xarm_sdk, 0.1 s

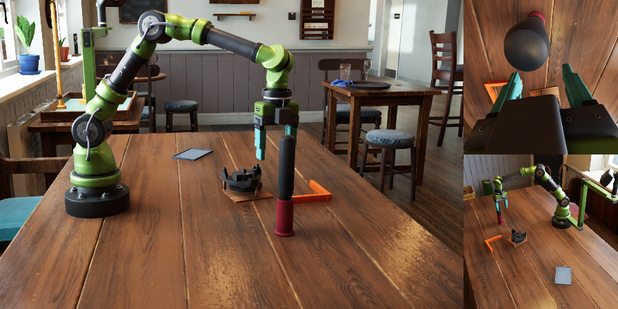R 448 -170 182, 0 -1 -100, -97 -22 1, 66. Camera 201 -1313 489, 12 96 -26, 99 -12 0
arm.set_servo_cartesian([447.7, -170.3, 181.7, 179.7, -0.2, -77.0])
arm.set_gripper_position(600)

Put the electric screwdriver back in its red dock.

finish()
